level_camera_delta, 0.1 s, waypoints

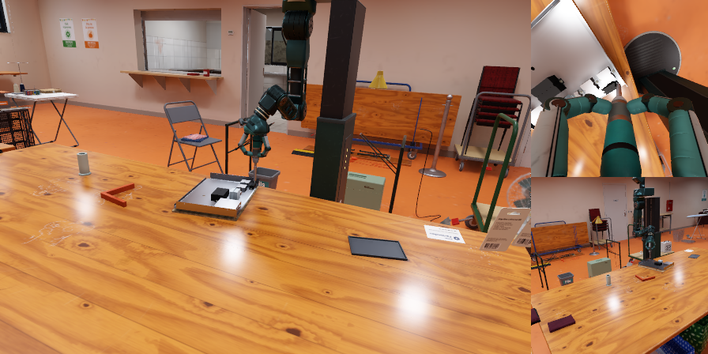R -21 358 1239, 0 100 2, 96 0 26, 24, tips 0 -20 136, 17 10 136, -17 10 136. Base. Camera 494, 2 34 94, 100 -5 0

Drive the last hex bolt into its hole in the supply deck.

R499505501499500500485t500510494i476494484m524490481 B499500500
